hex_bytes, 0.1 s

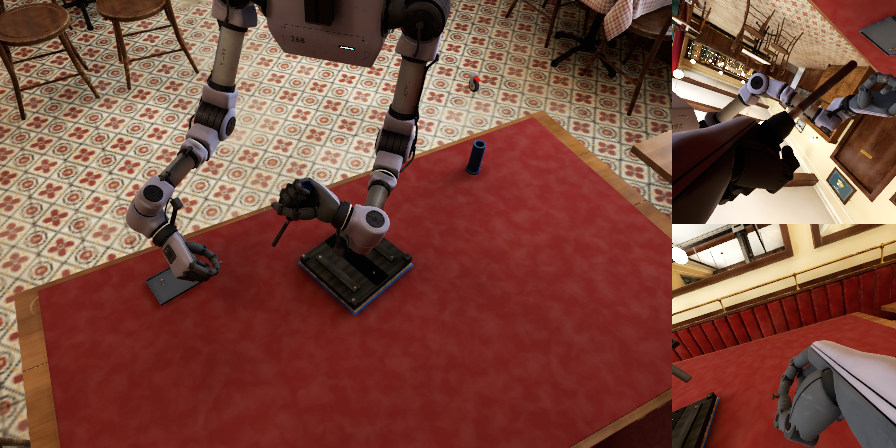R -285 1060 736, 79 60 7, 13 -6 -99, 0, tips 16 40 108, 21 51 109, 5 44 71, -11 41 62, -27 39 56. L -133 854 768, -82 -45 -37, 45 -10 -89, 0, tips 34 -64 103, 21 -39 66, 5 -38 67, -11 -33 62, -26 -31 59. Base. Camera 1205, 0 77 64, 100 0 0

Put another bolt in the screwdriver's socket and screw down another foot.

8C484D88F7A2935894FFF80080080080080080080080080080080080080080080078483A85B8137707F2FFF800800800800800800800800800800800800800800800800800800
